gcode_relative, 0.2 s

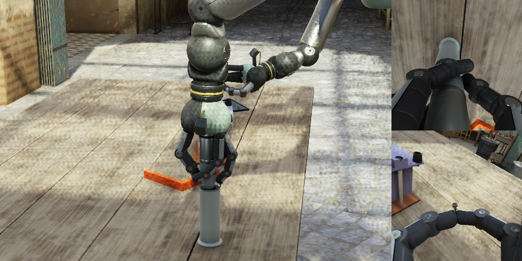R 489 -216 129, 77 60 -22, 64 -68 36, 0, tips 0 -8 128, 23 93 137, 0 5 130, -23 89 139. L 404 541 141, 4 1 -100, 100 0 4, 27, tips 0 13 144, 23 9 139, 0 -31 147, -23 1 145. Camera 194 1647 568, 19 -94 -29, -98 -20 -1

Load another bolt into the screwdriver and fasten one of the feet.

T2 G91 G1 X0.0 Y0.0 Z0.0 A0.0 B0.0 C0.0 S26.8
T2 M100 (thumb) 0.0 0.9 0.2
T2 M100 (middle) 0.0 -1.6 -0.2
T2 M100 (ring) 0.0 -1.0 -0.1
